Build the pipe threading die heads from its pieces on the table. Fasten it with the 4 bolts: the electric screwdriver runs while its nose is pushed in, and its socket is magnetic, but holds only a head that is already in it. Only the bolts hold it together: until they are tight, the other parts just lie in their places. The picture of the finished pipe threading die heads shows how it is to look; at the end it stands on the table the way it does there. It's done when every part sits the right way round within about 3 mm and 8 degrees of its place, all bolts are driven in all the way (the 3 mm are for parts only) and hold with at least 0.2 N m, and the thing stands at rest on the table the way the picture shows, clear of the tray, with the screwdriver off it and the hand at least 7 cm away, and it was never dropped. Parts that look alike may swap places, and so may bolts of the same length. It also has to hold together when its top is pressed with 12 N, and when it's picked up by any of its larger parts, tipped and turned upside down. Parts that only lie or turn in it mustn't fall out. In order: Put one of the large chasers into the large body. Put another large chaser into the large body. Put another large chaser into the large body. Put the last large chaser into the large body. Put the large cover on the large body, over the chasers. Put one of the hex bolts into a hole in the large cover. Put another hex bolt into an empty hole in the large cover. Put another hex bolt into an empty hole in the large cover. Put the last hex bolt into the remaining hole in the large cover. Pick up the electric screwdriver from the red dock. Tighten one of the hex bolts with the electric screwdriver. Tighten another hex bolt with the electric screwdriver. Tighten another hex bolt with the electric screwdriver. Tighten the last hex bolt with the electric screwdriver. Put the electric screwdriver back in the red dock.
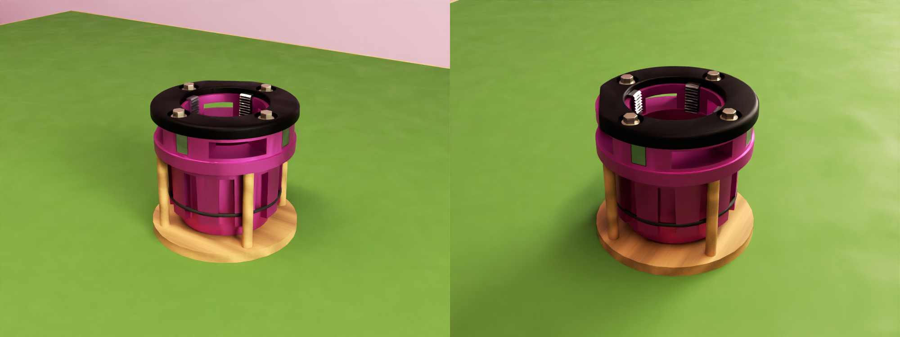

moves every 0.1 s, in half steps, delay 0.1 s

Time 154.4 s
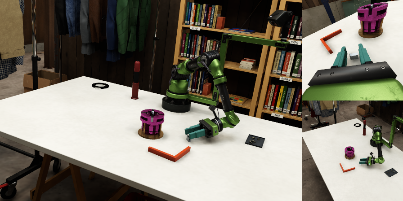C519 R556650584408526469468500595037e578570631

R498464504506500487504
R497456508507500479500e451440522
R497450510510500469500
R495452511515502460500
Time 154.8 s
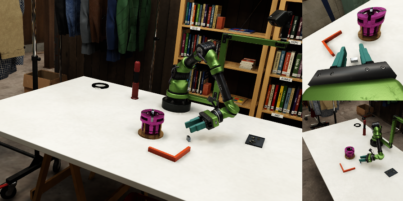C519 R556641586414542471468500595041e568557636

R497456512518502450500
R499468508519500442500
R501484504520500438500
R502506498522500438500
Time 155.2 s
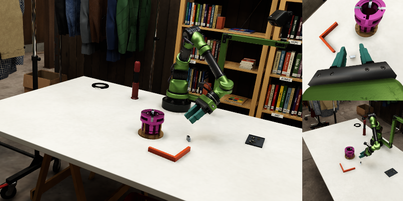C519 R555634588439577480468500595041e550544647

R505524493522500440500
R505534491517500446500
R505542491514502455500e433526486
R503542490510502465500
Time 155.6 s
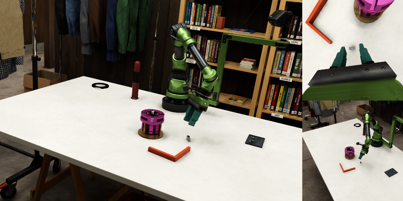C519 R556640586471595490468500595041e539545649

R501536492509500475500
R501526494504500486500
R500518498501500494500
R500510500
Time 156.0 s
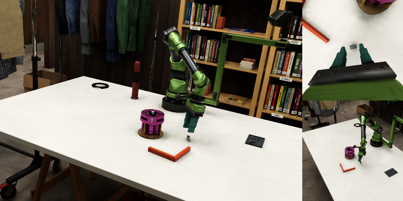C519 R557647584486599495468500595041e530550645

hold
hold
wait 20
R500500500500500502500
R500502500499500510500
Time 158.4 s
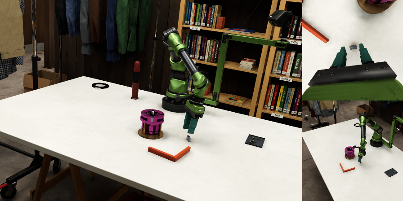C519 R556647584487599495468500595041e529551644

R502506500496500520500
R502510500490500533500
R500514500485500540500
R500518500485502536500
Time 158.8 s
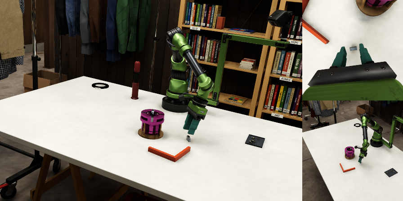C519 R557649584472596491469499595041e536550642

R500522498490502529500
R498524500496500516500
R498520502
R500514502500500502500
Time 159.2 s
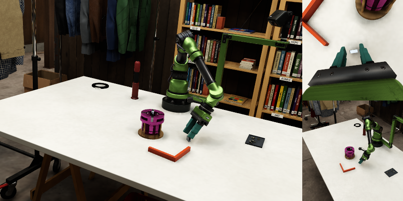C519 R556654584453587485469500595041e546553638

R502506500500500502460
R500502500500500500500
R500500500
hold
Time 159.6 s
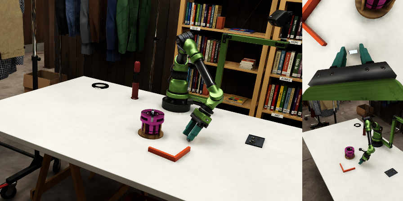C519 R556655585452586485469500595041e546553637

hold
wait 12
R500498500
R500494500
R500488500
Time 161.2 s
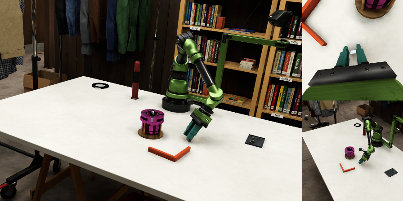C519 R557655585452586485469500595025e546553638

R500482500
R498474502500504500500
R494464503500508500500
R489452505500516498500
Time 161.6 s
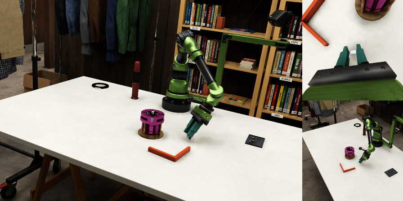C519 R556651585452587485470500595025e546551639

R483444508500526498500
R476436511500538498500
R470432514500548496500
R466430516500558496500e486488516
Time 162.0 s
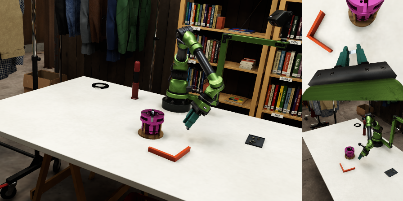C519 R553639586451587494489500599025e545547645

R462432517500564496500
R460440517500566496500
R462452515499568496500
R464464516499568496500
